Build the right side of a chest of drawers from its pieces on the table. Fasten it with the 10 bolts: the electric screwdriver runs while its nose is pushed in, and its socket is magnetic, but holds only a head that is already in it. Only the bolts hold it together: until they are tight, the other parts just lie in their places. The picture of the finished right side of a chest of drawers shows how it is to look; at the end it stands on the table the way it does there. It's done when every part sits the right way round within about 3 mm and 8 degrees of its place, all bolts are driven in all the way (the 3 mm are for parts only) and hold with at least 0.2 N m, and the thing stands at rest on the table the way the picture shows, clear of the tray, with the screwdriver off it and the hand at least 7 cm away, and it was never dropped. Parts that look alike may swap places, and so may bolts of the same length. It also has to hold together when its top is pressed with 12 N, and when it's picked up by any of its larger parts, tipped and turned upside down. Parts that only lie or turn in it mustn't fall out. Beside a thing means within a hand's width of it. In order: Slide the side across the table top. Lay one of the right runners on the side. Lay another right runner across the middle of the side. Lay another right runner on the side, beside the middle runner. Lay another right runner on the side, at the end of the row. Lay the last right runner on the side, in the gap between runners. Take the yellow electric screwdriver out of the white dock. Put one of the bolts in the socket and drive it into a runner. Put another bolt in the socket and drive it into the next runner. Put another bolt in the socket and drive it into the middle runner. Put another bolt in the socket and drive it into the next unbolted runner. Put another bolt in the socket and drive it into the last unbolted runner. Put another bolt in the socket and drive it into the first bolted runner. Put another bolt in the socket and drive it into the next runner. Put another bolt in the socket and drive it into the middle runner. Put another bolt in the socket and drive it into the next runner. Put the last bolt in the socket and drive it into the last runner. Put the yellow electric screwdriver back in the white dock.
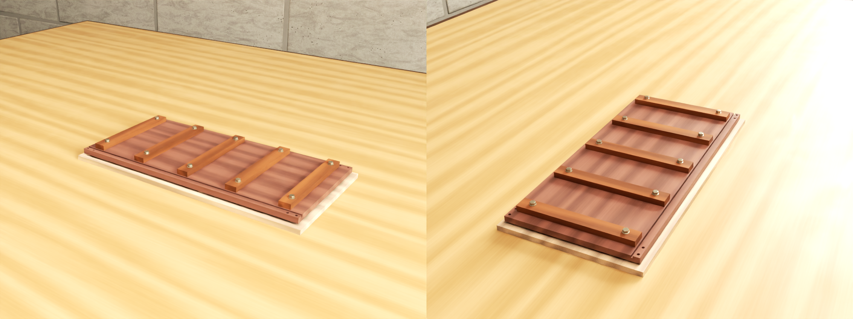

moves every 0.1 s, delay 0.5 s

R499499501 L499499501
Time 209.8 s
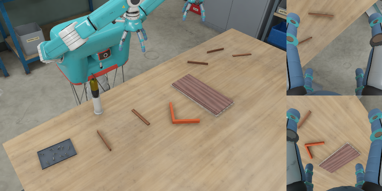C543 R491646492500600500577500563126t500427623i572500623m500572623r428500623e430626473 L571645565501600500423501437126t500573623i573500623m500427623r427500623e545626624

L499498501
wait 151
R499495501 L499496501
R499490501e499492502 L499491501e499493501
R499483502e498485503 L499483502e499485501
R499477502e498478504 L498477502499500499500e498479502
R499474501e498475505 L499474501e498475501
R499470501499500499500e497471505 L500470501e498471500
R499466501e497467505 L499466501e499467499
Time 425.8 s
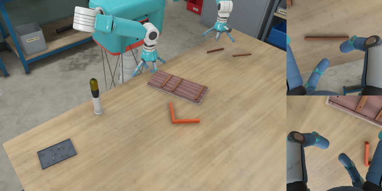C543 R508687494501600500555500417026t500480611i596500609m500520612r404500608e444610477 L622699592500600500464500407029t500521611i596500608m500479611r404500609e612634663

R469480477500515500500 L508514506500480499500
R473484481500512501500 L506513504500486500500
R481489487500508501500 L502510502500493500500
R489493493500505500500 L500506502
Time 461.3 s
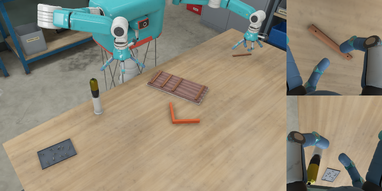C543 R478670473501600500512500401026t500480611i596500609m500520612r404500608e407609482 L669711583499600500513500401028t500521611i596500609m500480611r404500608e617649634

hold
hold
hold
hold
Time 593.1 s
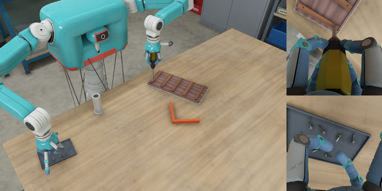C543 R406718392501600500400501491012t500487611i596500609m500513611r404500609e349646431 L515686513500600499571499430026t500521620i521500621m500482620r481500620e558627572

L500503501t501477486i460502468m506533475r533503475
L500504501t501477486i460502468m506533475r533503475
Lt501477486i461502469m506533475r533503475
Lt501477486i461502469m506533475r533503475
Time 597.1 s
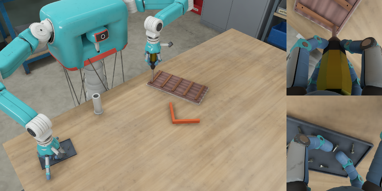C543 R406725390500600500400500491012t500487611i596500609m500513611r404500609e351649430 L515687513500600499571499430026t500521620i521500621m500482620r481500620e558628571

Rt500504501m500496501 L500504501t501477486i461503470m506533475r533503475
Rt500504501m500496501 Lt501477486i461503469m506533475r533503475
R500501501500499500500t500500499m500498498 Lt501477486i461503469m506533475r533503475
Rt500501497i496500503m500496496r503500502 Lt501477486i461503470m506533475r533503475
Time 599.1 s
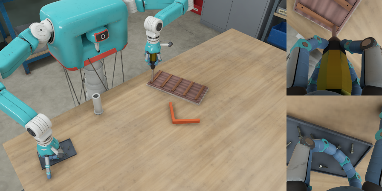C543 R406724390500600500400500491000t500495611i586500616m500506611r414500616e351649431 L515687513500600499572499430026t500521620i521500621m500482620r481500620e558628571

Lt501477486i461503470m506533475r533503475
Rr499500499 Lt501477486i461503470m506533475r533503475
Lt501477486i461503470m506533475r533503475
Lt501477486i461503469m506533475r533503475
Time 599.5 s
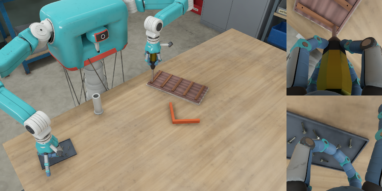C543 R406721390500600500400500491000t500495611i584500618m500506611r415500617e350647431 L515687513500600499572499430026t500521620i521500621m500482620r481500620e558628571

Lt501477486i461503469m506533475r533503475
Lt501477486i461503470m506533475r533503475
Lt501477486i461503470m506533475r533503475
Lt501477486i461503470m506533475r533503475
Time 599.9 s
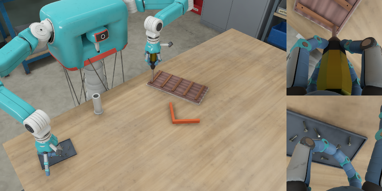C543 R406719390500600500400500491000t500495611i586500616m500506611r415500616e350647431 L515687513500600499572499430026t500521620i521500621m500482620r481500620e558628571

R500498500 Lt501477486i461503469m506533475r533503475
Lt501477486i461503469m506533475r533503475
Lt501477486i461503470m506533475r533503475
Lt501477486i461503470m506533475r533503475
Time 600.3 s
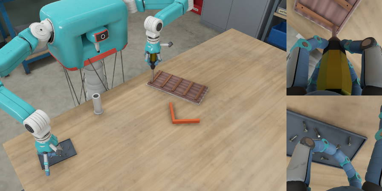C543 R406719390500600500400500491000t500495611i586500616m500506611r414500616e350647431 L515687513500600499572499430026t500521620i521500621m500482620r481500620e558628571

Lt501477486i461503470m506533475r533503475
Lt501477486i461503469m506533475r533503475
Lt501477486i461503469m506533475r533503475
Lt501477486i461503470m506533475r533503475
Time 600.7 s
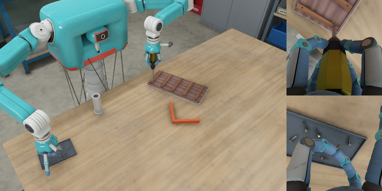C543 R406719390500600500400500491000t500495611i586500616m500506611r414500616e350647431 L515687513500600499572499430026t500521620i521500621m500482620r481500620e558628571

Lt501477486i461503470m506533475r533503475
Lt501477486i461503470m506533475r533503476
Lt501477486i461503469m506533475r533503475
Lt501477486i461503469m506533475r533503475
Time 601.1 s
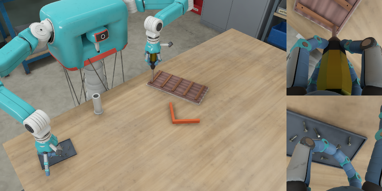C543 R406719390500600500400500491000t500495611i586500616m500506611r414500616e350647431 L515687513500600499572499430026t500521620i521500621m500482620r481500620e558628571

Lt501477486i461503470m506533475r533503476
Lt501477486i461503470m506533475r533503475
Lt501477486i461503470m506533475r533503476
Lt501477486i461503469m506533475r533503475
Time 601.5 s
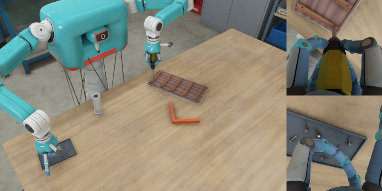C543 R406719390500600500400500491000t500495611i586500616m500506611r414500616e350647431 L515687513500600499572499430026t500521620i521500621m500482620r481500620e558628571

Lt501477486i461503469m506533475r533503475
Lt501477486i461503470m506533475r533503476
Lt501477486i461503470m506533475r533503475
Lt501477486i461503470m506533475r533503476
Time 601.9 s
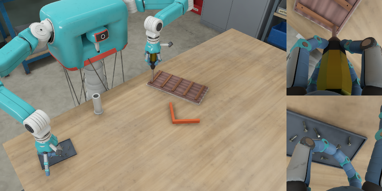C543 R406719390500600500400500491000t500495611i586500616m500506611r414500616e350647431 L515687513500600499572499430026t500521620i521500621m500482620r481500620e558628571

Lt501477486i461503469m506533475r533503475
Lt501477486i461503469m506533475r533503475
Lt501477486i461503470m506533475r533503476
Lt501477486i461503470m506533475r533503476
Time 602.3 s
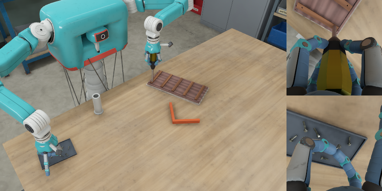C543 R406719390500600500400500491000t500495611i586500616m500506611r414500616e350647431 L515687513500600499572499430026t500521620i521500621m500482620r481500620e558628571

Lt501477486i461503470m506533475r533503476
Lt501477486i461503469m506533475r533503475
Lt501477486i461503469m506533475r533503475
Lt501477486i461503470m506533475r533503476
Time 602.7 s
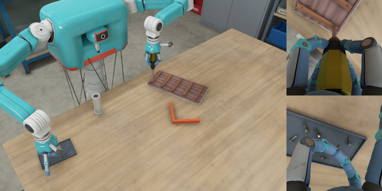C543 R406719390500600500400500491000t500495611i586500616m500506611r414500616e350647431 L515687513500600499572499430026t500521620i521500621m500482620r481500620e558628571

Lt501477486i461503470m506533475r533503476
Lt501477486i461503470m506533475r533503476
Lt501477486i461503469m506533475r533503475
R500496500 L500503501t501477486i461503469m506533475r533503475
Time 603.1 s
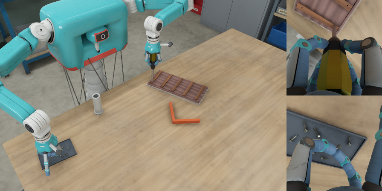C543 R406719390500600500400500491000t500495611i586500616m500506611r414500616e350647431 L515687513500600499572499430026t500521620i521500621m500482620r481500620e558628571

R500494500 Lt501477486i461503470m506533475r533503476
R501486501 L500501501t501477486i461503470m506533475r533503476
R502478503500499500500 L500500501t501477486i461503469m506533475r533503475
R506471508501496498500 L501499502500500501500t501477486i461503469m506533475r533503475
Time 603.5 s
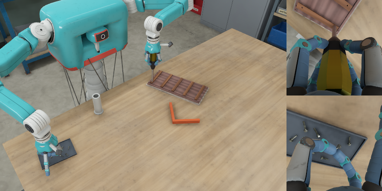C543 R406719390500600500400500491000t500495611i586500616m500506611r414500616e350647431 L515687513500600499572499430026t500521620i521500621m500482620r481500620e558628571

R510467514502492497500 L501498502t501477486i461503469m506533475r533503475
R516468521502488496500 L503498503498500502500t501477486i461503469m506533475r533503475
R522471527502484494500 L505498504497500504500t501476486i461503469m506533475r533503476
R526473531503482493500 L507499505497500505500t501476486i461503469m506533475r533503475
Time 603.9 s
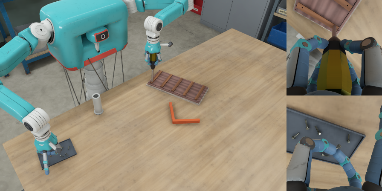C543 R406715390500600500400500491000t500495611i586500616m500506611r414500616e350645431 L515687513500600499572499430026t500521620i521500621m500482620r481500620e558628571

R527473532503481492500 L508499505496500506500t501476486i461503469m506533475r533503476
R527474534502480492500 L508500505496500506500t501476486i460503468m506533475r533503475
R527474535502480491500 L508500505496500507500t501476486i460503468m506533475r533503475
R527474535501481491500 L508500505496500507500t501476486i460503468m506533475r533503475
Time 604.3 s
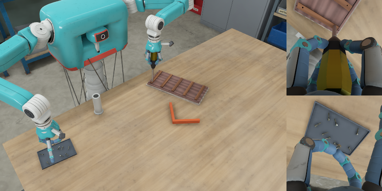C543 R412703397505600502403505477000t500495611i586500616m500506611r414500616e348640431 L516686514498600498572500430026t500521620i521500621m500482620r481500620e558627573

R527475534501481491500 L508501505496500506500t501476485i461503469m506533475r533503475
R528475533500481490500 L508501506496500506500t501476485i461503469m506533475r533503475
R528476532500481490500e512497496 L508501506496500506500t501476485i461503468m506533474r533503475
R529479533499481490500 L508501506496500507500t501476486i460503468m506533475r533503475
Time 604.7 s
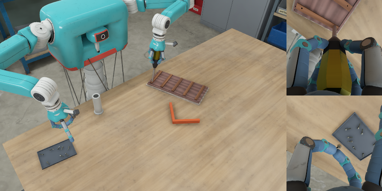C543 R422694409513599507413515454000t500495611i586500616m500506611r414500616e348638431 L518686515490599493571502430026t500521621i521500621m500482620r481500620e560629581

R530482534498480489500 L507502505496500507500t501476486i460503468m506533475r533503475
R530490536498480488500 L507502505496500506500t501476486i461503469m506533475r533503476
R530495536498480487500 L506502505496500506500t501476486i461503469m506533475r533503476
R531497536497480487500 L506502505496500506500t501476485i461503468m506533475r533503475
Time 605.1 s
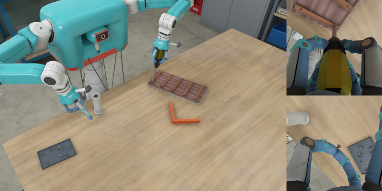C543 R436682425525596514435528429000t500495611i586500616m500506611r414500616e351637430 L522687517479597487571506430026t500521620i521500621m500482620r481500620e562631590

R531498536496480487500 L506501505496500506500t501476485i461503468m506533475r533503475
R531498536495480486500 L506499504496500506500t501476485i461503468m506533475r533503475
R531499536495481486500e526512497 L506495504497500506500t501476486i461503469m506533475r533503476
R531499537494481485500 L505490503497500504500t501476485i461503469m506533475r533503475
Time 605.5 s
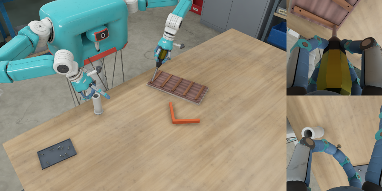C543 R449676440535591521464534413000t500495611i586500616m500506611r414500616e358638428 L525688519470593481570509429026t500521621i521500621m500482620r481500620e562632598

R531499538493482485500 L503487503498500503500t501476485i461503469m506533475r533503475
R531500538493482485500 L502484501499500502500t501476485i461503468m506533475r533503475
R530502536493483485500 L500483500500499503500t501476485i461503468m506533475r533503475
R526510531494486487500 L500484497500496505500t501476485i461503469m506533475r533503475
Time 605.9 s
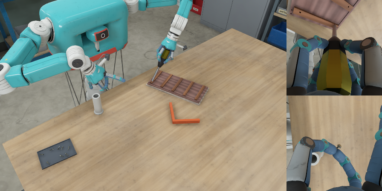C543 R463676455546585527498532405000t500495611i586500616m500506611r414500616e369644426 L528689521461589476569511429026t500521621i521500621m500482620r481500620e561634604

R521519526494489489500 L499487494500493508500t501476485i461503469m506533475r533503475
R517529520495491491500 L499491490501489513500t501476485i461503469m506533475r533503475
R513536515496493493500 L499494486501487517500t501476485i461503468m506533475r533503475
R510537512497495494500 L499496484502486518500t501476485i461503468m506533475r533503475
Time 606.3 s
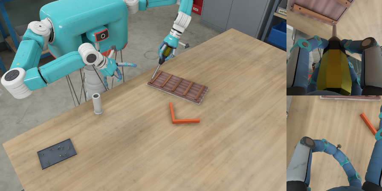C543 R478677471555577533530519406000t500495611i586500616m500506611r414500616e382650426 L529684522457586474569513429026t500521620i521500621m500482620r481500620e561634607

R507533510498496495500 L498497484503486519500t501476485i461503469m506533475r533503475
R504523507 L496497485503488519500t501476485i461503469m506533475r533503475
R502513504499499498500 L495497486503490517500t501476485i461503469m506533475r533503475
R501505502 L492496488503492512500t501476485i461503468m506533475r533503475
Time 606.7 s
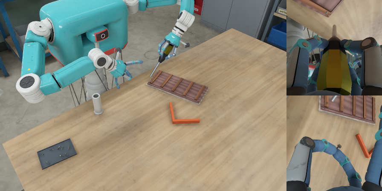C543 R487687481561571536546506412000t500495611i586500616m500506611r414500616e391659428 L529680518448579469575525438026t500521620i521500621m500482620r481500620e561634607

L489495489502495508500t501476485i461503468m506533475r533503475
L486495490501498504500t501476485i461503469m506533475r533503475
L485495490t501476485i461503469m506533475r533503475
L485495491t501476485i461503469m506533475r533503475
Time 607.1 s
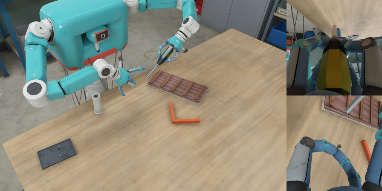C543 R490699485563568538551501414000t500495611i586500616m500506611r414500616e393669432 L528680511434564461575548454026t500521621i521500621m500482620r481500620e562639605

L486496493t501476485i461503469m506533475r533503475
L490497496t501476485i461503469m506533475r533503475
L492497497t501476485i461503469m506533475r533503475
L494497498t501476485i461503469m506533475r533503475
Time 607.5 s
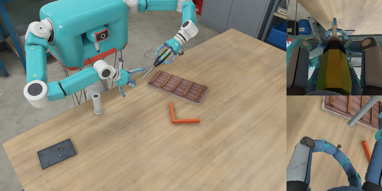C543 R490700485563568538551500414000t500495611i586500616m500506611r414500616e392670432 L523679506430558458572557460026t500521621i521500621m500482620r481500620e562642601

L496497499t501476485i461503469m506533475r533503475
Lt501476485i461503469m506533475r533503475
L499497501t501476485i461503469m506533475r533503475
Lt501476485i461503469m506533475r533503475
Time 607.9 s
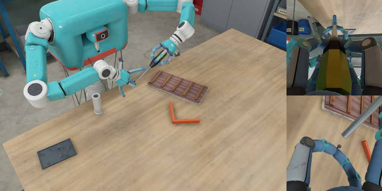C543 R490700485563568537551500414000t500495611i586500616m500506611r414500616e393670432 L518678503430558458572557460026t500521621i521500621m500482620r481500620e562642597

Lt501476485i461503469m506533475r533503475
Lt501476485i461503469m506533475r533503475
Lt501476485i461503469m506533475r533503475
Lt501476485i461503469m506533475r533503475
Lt501476485i461503469m506533475r533503475
Lt501476485i461503469m506533475r533503475
Lt501476485i461503469m506533475r533503475
Lt501476485i461503469m506533475r533503475
Lt501476485i461503469m506533475r533503475
Lt501476485i461503469m506533475r533503475
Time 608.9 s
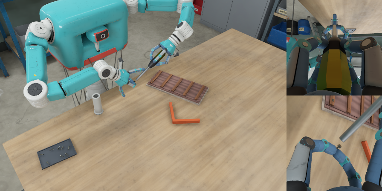C543 R490700485563568537551500414000t500495611i586500616m500506611r414500616e392670432 L517678502430558458572557460026t500521621i521500621m500482620r481500620e562642596

Lt501476485i461503469m506533475r533503475
Lt501476485i461503469m506533475r533503475
Lt501476485i461503469m506533475r533503475
Lt501476485i461503469m506533475r533503475
Lt501476485i461503469m506533475r533503475
Lt501476485i461503469m506533475r533503475
Lt501476485i461503469m506533475r533503475
Lt501476485i461503469m506533475r533503475
Lt501476485i461503469m506532475r533503475
Lt501476485i461503469m506532475r533503475
Lt501476485i461503469m506532475r533503475
Lt501476485i461503469m506532475r533503475
Lt501476485i461503469m506532475r533503475
Lt501476485i461503469m506532475r533503475
Lt501476485i461503469m506532475r533503475
Lt501476485i461503469m506532475r533503475
Lt501476485i461503469m506532475r533503475
Lt501476485i461503469m506532475r533503475
Lt501476485i461503469m506532476r533503476
Lt501476485i461503469m506532476r533503476
Lt501476485i461503469m506532476r533504476
Lt501476485i461503469m506532476r533504475
Lt501476485i461503469m506532476r533504475
L500497501499500500500t501476485i461503469m506532476r533504475
L499496500494505497500t501476485i461503469m506532476r533504475
L498495499489509493500t501476485i461503469m506532476r533504475
L497496497489509493500t501476485i461503469m506532476r533504475
L496498497491507495500t501476485i461503469m506532476r533504476
L496500498t501476485i461503469m506532476r533504475
L496500499t501476485i461503469m506532476r533504475
L496500499t501476485i461503469m506532476r533504475
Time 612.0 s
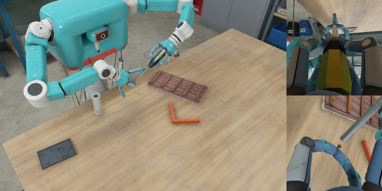C543 R490700485563568537551500414000t500495611i586500616m500506611r414500616e392670432 L516677502430558458571552453026t500521620i521500621m500482620r481500620e562643596

L497500499499501499500t501476485i461503469m506532476r533504475
L498500499497503498500t501476485i461503469m506532476r533504475
R499497501 L498499500494505497500t501476485i461503469m506532476r533504475
L498498500492507495500t501476485i461503469m506532476r533504475
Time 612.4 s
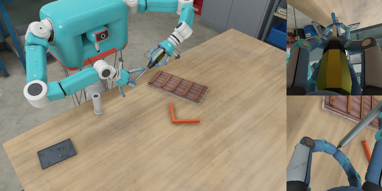C543 R490700485563568537551500414000t500495611i586500616m500506611r414500616e392670432 L515678500430558458570543443026t500521620i521500621m500482620r481500620e562644595

L498497501491507495500t501476485i461503469m506532476r533504475
L499497500497502498500t501476485i461503470m506532476r533504476
L499498500505495503500t501476485i461503470m506532476r533504475
L499498500511490507500t501476485i461503470m506532476r533504476
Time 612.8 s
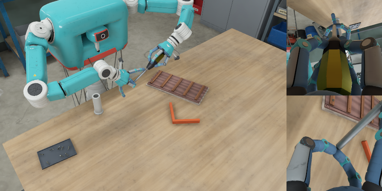C543 R490700485563568537551500414000t500495611i586500616m500507611r414500616e392670432 L514679500430558458569539439026t500521620i521500621m500482620r481500620e562645594

L499497501514488509500t501476485i461503470m506532476r533504476
L499497501514488509500t501476485i461503470m506532476r533504476
L499497501512489507500t501476485i461503469m506532476r533504475
L499497501504496502500t501476485i461503469m506532476r533504475
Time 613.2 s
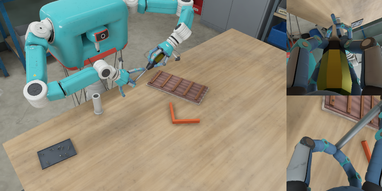C543 R490700485563568537551500414000t500495611i586500616m500507611r414500616e392670432 L514679500430558458567532433026t500521620i521500621m500482620r481500621e562646594

Rm500496498 L500497501495504497500t501476485i461503469m506532476r533504475
L500498501488510494500t501476485i461503469m506532476r533504475
L500498501485512492500t501476485i461503469m506532476r533504475
L499498501487511493500t501476485i461503470m506532476r533504476
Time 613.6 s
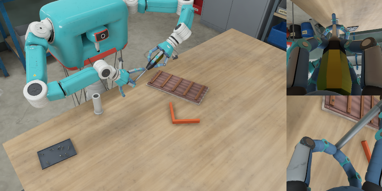C543 R490700485563568537551500414000t500495611i586500616m500506611r414500616e392670432 L514679500430558458572552454026t500521621i521500621m500482620r481500621e562644594

Rm500497498 L499497501490508495500t501476485i461503470m506532476r533504475
L499497501495504497500t501476485i461503469m506532476r533504475
L499497501498501499500t501476485i461503470m506532476r533504475
Lt501476485i461503470m506532476r533504476
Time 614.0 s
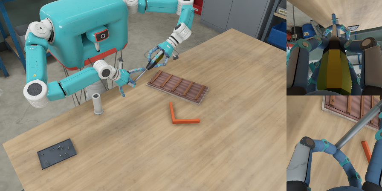C543 R490700485563568537551500414000t500495611i586500616m500506611r414500616e392670432 L514679500430558458570544444026t500521621i521500621m500482620r481500621e562645594

Lt501476485i461503470m506532476r533504475
Lt501476485i461503470m506532476r533504475
Lt501476485i461503470m506532476r533504475
Lt501476485i461503470m506532476r533504475
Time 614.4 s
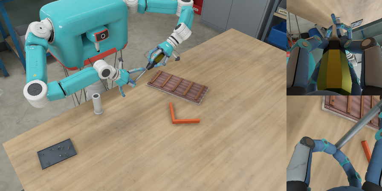C543 R490700485563568538551500414000t500495611i586500616m500506611r414500616e392670432 L514679500430558458567532433026t500521620i521500621m500482620r481500621e562647594

Lt501475485i461503470m506532476r533504475
Lt501475485i461503470m506532476r533504475
Lt501476485i461503470m506532476r533504475
Lt501476485i461503470m506532476r533504475
Lt501475485i461503470m506532476r533504475
Lt501475485i461503470m506532476r532504475
Lt501475485i461503470m507532476r532504475
L500497501t501475484i461503469m507532476r533504475
L501496501t501475484i461503469m507532476r533504475
L502495502t501475485i461504470m507532476r533504475
L503493503t501476485i461504470m507532476r533504475
L505492504t501475485i461504470m507532476r533504475
L506492505t501475484i461504469m507532476r532504475
L506493505t501475484i461504469m507532476r532504475
L506495504t501475485i461503469m507532476r533504475
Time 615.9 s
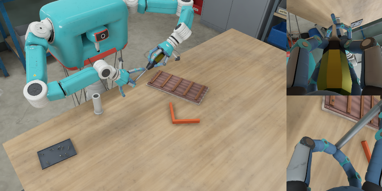C543 R490700485563568537551500414000t500495611i586500616m500506611r414500616e392670432 L514679500430558458567532433026t500521620i521500621m500482620r481500621e562646594

R500499500 L504496503t501475485i461503469m507532476r533504475
L502496502t501475485i461503469m507532476r533504475
Lt501475484i461503469m507532476r533504475
R499498501 Lt501475484i461504469m507532476r533504475
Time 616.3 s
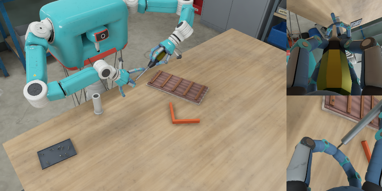C543 R490700485563568537551500414000t500496610i586500616m500505610r414500616e392670432 L517677501430558458567532433026t500521620i521500621m500482620r481500620e562645596

Lt501475484i461504469m507532476r533504475
Lt501475485i461504469m507532476r533504475
Lt501475485i461504469m507532476r533504475
Lt501475484i461504469m507532476r533504475
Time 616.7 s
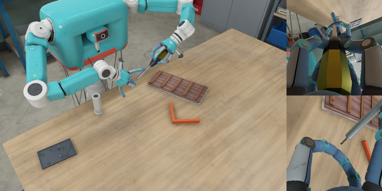C543 R490700485563568537551500414000t500496610i586500616m500505610r414500616e392670432 L518676502430558458567532433026t500521621i521500621m500482620r481500621e562645597

Lt501475484i461504469m507532476r533504475
Lt501475484i461504469m507532476r533504475
Lt501475484i461504469m507532476r533504475
Lt501475484i461504469m507532476r533504475
Lt501475484i461504469m507532476r533504475
Lt501475484i461504469m507532476r533504475
Lt501475484i461504469m507532476r533504475
Lt501475484i461504469m507532476r533504475
Lt501475484i461504469m507532476r533504475
Lt501475484i461504469m507532476r533504475
